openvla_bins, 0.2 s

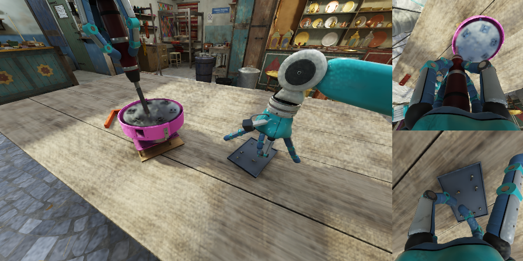R 178 59 370, -9 80 59, 35 -53 77, 8, tips 0 -11 111, 96 0 109, 0 11 111, -92 0 112. L -136 -154 250, 14 79 59, -88 -17 44, 23, tips 0 18 122, 20 0 123, 0 -18 122, -16 0 123. Base. Head 7 37. Camera 317, 0 -80 -60

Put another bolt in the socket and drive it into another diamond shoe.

129 133 134 130 137 119 16 128 128 128 128 128 128 128 128 128 128 128 128 117 126 133 127 120 139 16 128 128 129 128 127 129 128 128 128 128 128 128 128 128 128 128 128
